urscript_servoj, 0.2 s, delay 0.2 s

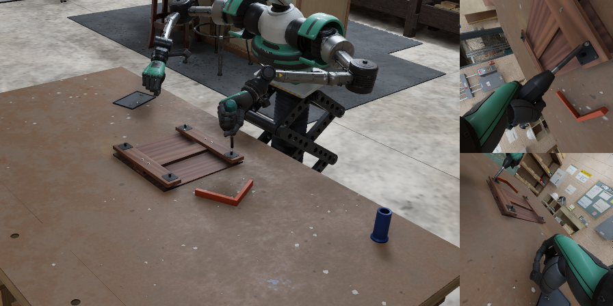R joints 84 72 -81 118 69 -30 11, 551 -165 809, 23 18 -96, 72 63 29, 0, tips 18 40 105, 20 53 107, 6 45 64, -10 42 57, -22 41 52. L joints 93 71 -75 102 48 -48 -34, 675 386 912, 59 62 -51, -61 76 22, 0, tips 37 -65 102, 20 -36 72, 5 -34 72, -9 -29 69, -21 -28 68. Torso joints 144. Base. Camera 1787 1589 1714, -60 -65 -47, -75 66 5
servoj([1.4628, 1.2647, -1.4152, 2.0660, 1.2066, -0.5172, 0.1897]) # right
rq_move(255) # right
set_thumb([0.018, 0.040, 0.105]) # right
set_index([0.020, 0.053, 0.107]) # right
set_middle([0.006, 0.045, 0.064]) # right
set_ring([-0.010, 0.042, 0.057]) # right
set_little([-0.022, 0.041, 0.052]) # right
servoj([1.6151, 1.2319, -1.3171, 1.7750, 0.8404, -0.8433, -0.5923]) # left
rq_move(255) # left
set_thumb([0.037, -0.065, 0.102]) # left
set_index([0.020, -0.036, 0.072]) # left
set_middle([0.005, -0.034, 0.072]) # left
set_ring([-0.009, -0.029, 0.069]) # left
set_little([-0.021, -0.028, 0.068]) # left
set_torso([0.144])
set_base([0.000, 0.000, 0.0000])

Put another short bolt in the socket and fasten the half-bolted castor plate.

servoj([1.4801, 1.2219, -1.4204, 2.0419, 1.3864, -0.5030, -0.1071]) # right
rq_move(254) # right
set_thumb([0.018, 0.042, 0.104]) # right
set_index([0.019, 0.051, 0.106]) # right
set_middle([0.006, 0.044, 0.065]) # right
set_ring([-0.010, 0.042, 0.058]) # right
set_little([-0.021, 0.041, 0.052]) # right
servoj([1.6188, 1.2315, -1.3150, 1.7746, 0.8533, -0.8491, -0.5984]) # left
set_thumb([0.034, -0.074, 0.097]) # left
set_index([0.022, -0.044, 0.052]) # left
set_middle([0.005, -0.044, 0.054]) # left
set_ring([-0.010, -0.040, 0.048]) # left
set_little([-0.023, -0.041, 0.047]) # left
set_base([0.000, 0.000, 0.0001])
